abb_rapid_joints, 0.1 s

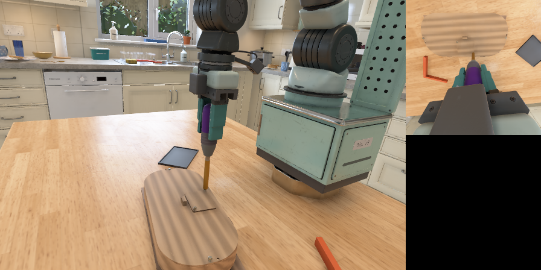R joints -2 23 4 131 -4 26 9, 351 6 204, 0 0 -100, 1 -100 0, 34. Camera 606 414 370, -47 -81 -35, -87 48 7
MoveAbsJ [-2.4,22.9,4.0,131.1,-3.9,25.8,8.6], vmax, fine, tool0;
g_MoveTo 34.4;

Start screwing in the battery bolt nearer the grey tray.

MoveAbsJ [-2.3,23.1,4.1,131.2,-3.8,25.4,8.5], vmax, fine, tool0;
g_MoveTo 0.0;
